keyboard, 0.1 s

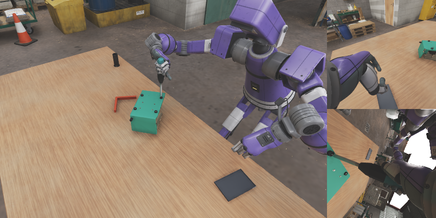R -34 553 895, -39 36 -85, 92 5 -40, 0, tips 65 96 78, 21 31 78, 5 27 66, -11 24 53. L 272 588 484, -10 90 42, 90 -9 42, 13, tips 18 -27 106, 18 -66 108, 6 -44 75, -10 -40 66. Base. Camera 845, 0 65 76, 100 0 0

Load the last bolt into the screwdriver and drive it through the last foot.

R> f1
